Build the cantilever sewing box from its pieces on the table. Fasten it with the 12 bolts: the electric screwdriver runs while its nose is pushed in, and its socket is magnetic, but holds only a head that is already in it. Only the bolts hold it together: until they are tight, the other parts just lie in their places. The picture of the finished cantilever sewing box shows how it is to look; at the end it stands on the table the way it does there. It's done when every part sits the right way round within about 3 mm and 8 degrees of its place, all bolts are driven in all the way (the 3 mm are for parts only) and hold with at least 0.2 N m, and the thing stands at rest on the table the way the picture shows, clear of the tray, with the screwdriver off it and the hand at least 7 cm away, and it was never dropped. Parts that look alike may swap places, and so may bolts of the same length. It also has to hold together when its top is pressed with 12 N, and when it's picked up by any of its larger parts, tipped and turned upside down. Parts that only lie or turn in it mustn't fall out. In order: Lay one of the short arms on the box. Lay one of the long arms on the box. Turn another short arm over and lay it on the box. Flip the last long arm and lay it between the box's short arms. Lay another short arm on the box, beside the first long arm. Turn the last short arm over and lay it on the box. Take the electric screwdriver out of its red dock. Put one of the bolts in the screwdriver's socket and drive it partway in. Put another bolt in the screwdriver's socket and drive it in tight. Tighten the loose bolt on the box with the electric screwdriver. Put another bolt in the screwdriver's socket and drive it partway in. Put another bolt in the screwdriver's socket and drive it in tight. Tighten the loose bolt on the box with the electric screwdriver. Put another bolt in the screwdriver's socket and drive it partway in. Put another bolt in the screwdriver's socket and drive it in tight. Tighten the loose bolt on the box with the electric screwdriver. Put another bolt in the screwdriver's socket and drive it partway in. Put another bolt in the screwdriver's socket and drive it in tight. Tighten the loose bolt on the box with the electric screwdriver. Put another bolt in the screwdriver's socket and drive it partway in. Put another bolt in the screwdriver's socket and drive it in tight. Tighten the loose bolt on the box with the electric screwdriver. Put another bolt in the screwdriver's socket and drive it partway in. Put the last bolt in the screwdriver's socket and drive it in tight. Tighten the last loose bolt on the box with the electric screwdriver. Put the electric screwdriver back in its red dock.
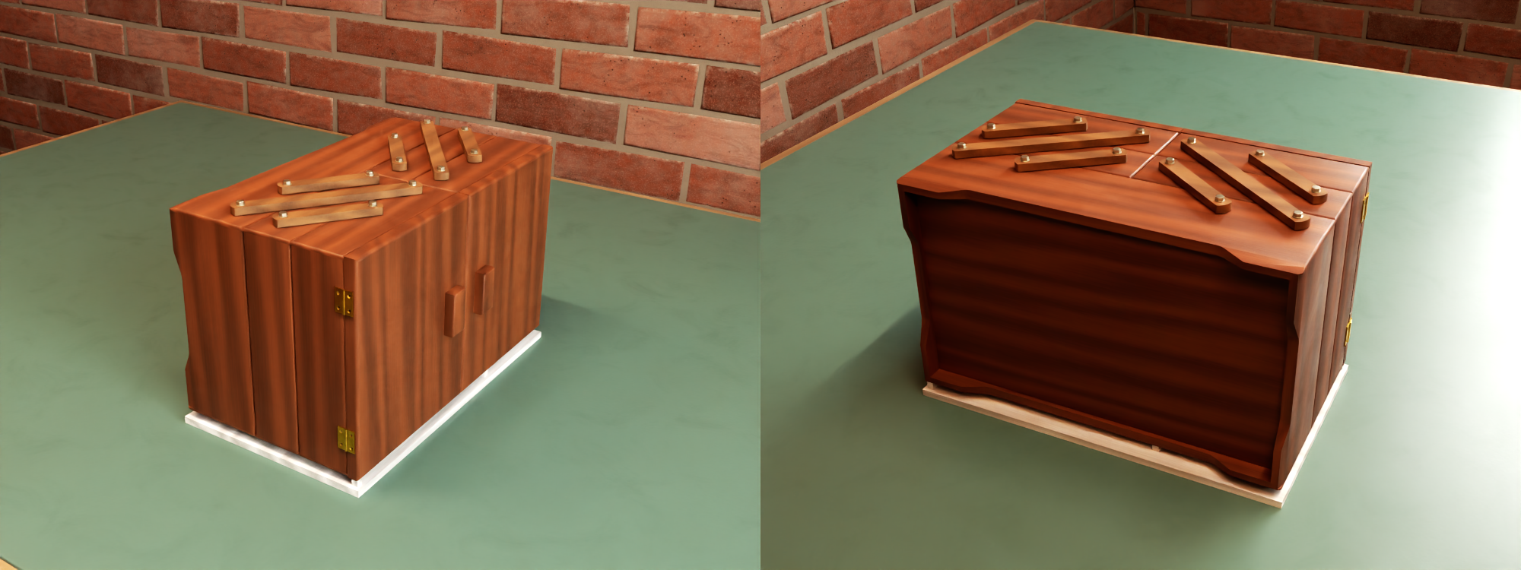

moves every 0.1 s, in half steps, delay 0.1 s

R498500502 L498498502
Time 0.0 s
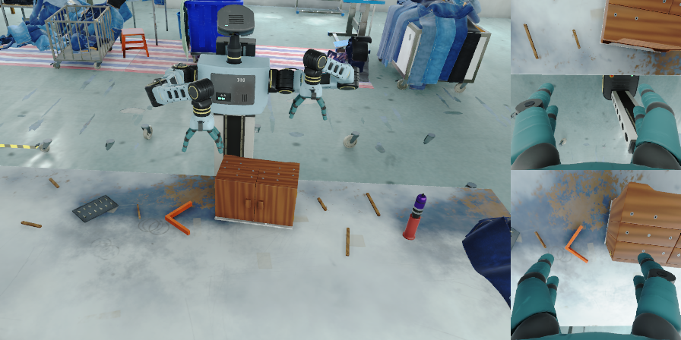C534 R465694566502600498600498501112t519434631i519566631m481566631r481434631e417665620 L563679614500600501400500500112t519566631i519434631m481434631r481566631e609659664

hold
hold
R498498504
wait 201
Rt500502500i500498500m500498500r500502500
R488506503t500504501i500494502m500494502r500506502
R472516504500496500500t500512504i500482505m500482505r500518505e471500506
R449530506500494500500t500520504i500468504m500468504r500532504e445498512
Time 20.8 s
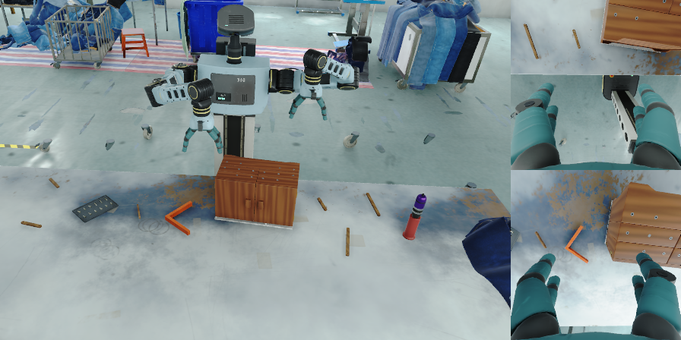C534 R463695567502600498600498502104t519439633i519560633m481560633r481441633e415666620 L563679614500600501400500500112t519566631i519434631m481434631r481566631e609659664

R429542508500490500500t500528503i500456501m500456501r500544501e426498518
R415556509500488498500i500466498m500466498r500534498
R407566509500488498500t500520497i500471492m500471492r500529492
R407576507500486500500t500494496i500518496m500518496r500482496
R409584505500486500500t500490497i500523499m500523499r500477499
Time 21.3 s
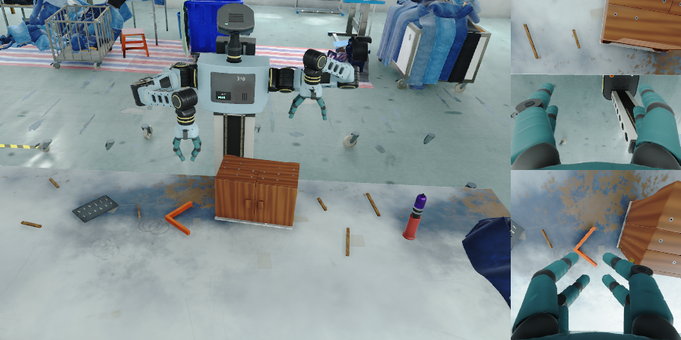C534 R446706568503600497600497510032t519469634i519517632m481517632r481483632e399669625 L563679614500600501400500501112t519566631i519434631m481434631r481566631e609658664

R415590507502486500500t500503497i500511499m500511499r500489499
R419594508500486500500t500503498i500504498m500504498r500496498
R425596510500486500500t500501499i500503499m500503499r500497499
R431598509500486500500t500502500i500499500m500499500r500501500
R437598509500486500500t500505500i500492499m500492499r500508499
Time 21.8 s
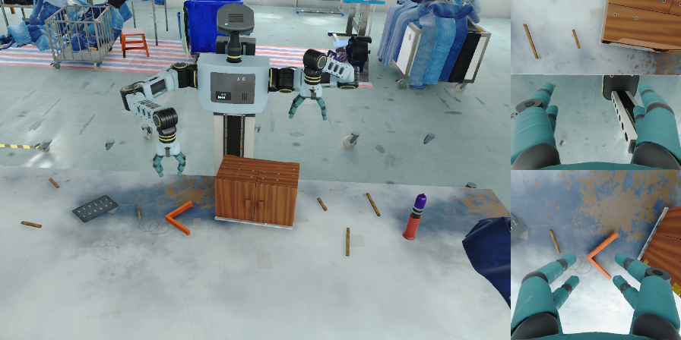C534 R430727569503600498598497520053t519465631i519535631m481535631r481465631e387678632 L563679614500600501400500500112t519566631i519434631m481434631r481566631e609658664

R439596507500486500500t500514497i500478495m500478495r500522495
R441598507500484502500t500520495i500469490m500469490r500531490
R441600507500484500500t500527490i500462482m500462482r500538482
R447598506498486500500t500520493i500473487m500473487r500527487e485526517
R456594504498488500500t500491505i500517508m500515507r500485507
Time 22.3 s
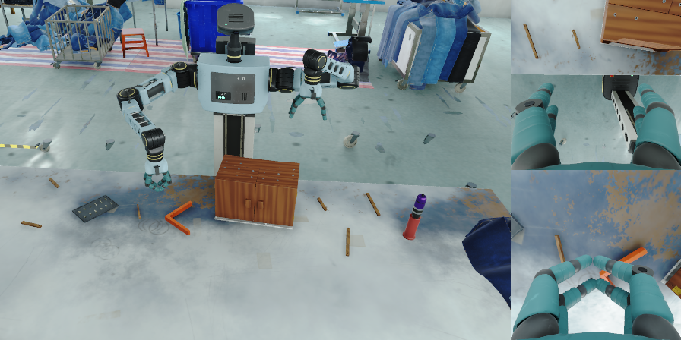C534 R418748570503600499595497531000t519490625i519500621m481505624r481495624e382685637 L563679614500600501400500500112t519566631i519434631m481434631r481566631e609658664

R470580504t500489506
R484562505i500519508
R494540504
R498520504500498500500
hold
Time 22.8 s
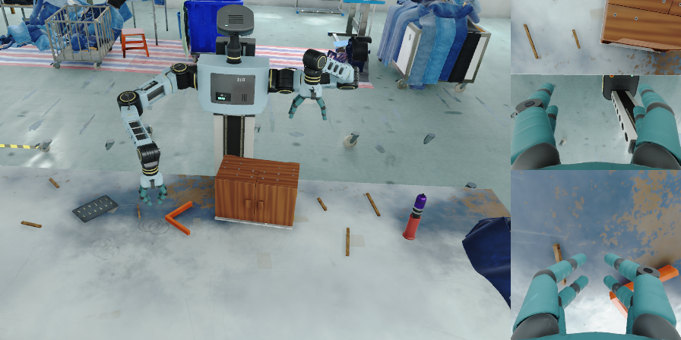C534 R414760570503600499594497534025t519479631i519520631m481520631r481480631e382689638 L563679614500600501400500500112t519566631i519434631m481434631r481566631e609659664

hold
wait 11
R486500495
R469500485
R452500476
R442500471
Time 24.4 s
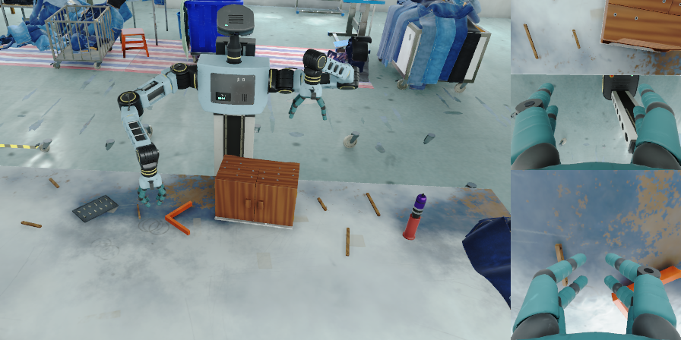C534 R411761568503600499594497535025t519479631i519521631m481520631r481480631e382689638 L563679614500600501400500500112t519566631i519434631m481434631r481566631e609659664

R442506473498502502500
R450512478
R467518485
R483520491
R496518498
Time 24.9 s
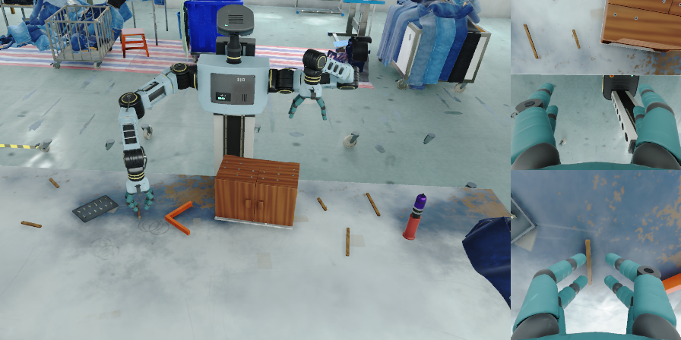C534 R401763563503600498594498534025t519479631i519521631m481520631r481480631e385690636 L563679614500600501400500500112t519566631i519434631m481434631r481566631e609659664

R506512502
R512504505
R512500505
R512498505
R511500507
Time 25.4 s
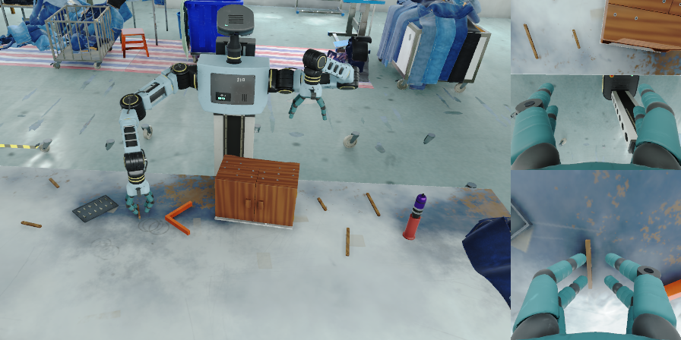C534 R402765563502600498594498534025t519479631i519521631m481520631r481480631e385691636 L563679614500600501400500500112t519566631i519434631m481434631r481566631e609659664

R511498507
R512496505t500501500i500499500m500499500r500501500
R506488502t500503499i500495499m500495499r500505499
R498482502t500509497i500486496m500486496r500514496
R488476499t500517493i500475489m500475489r500525489
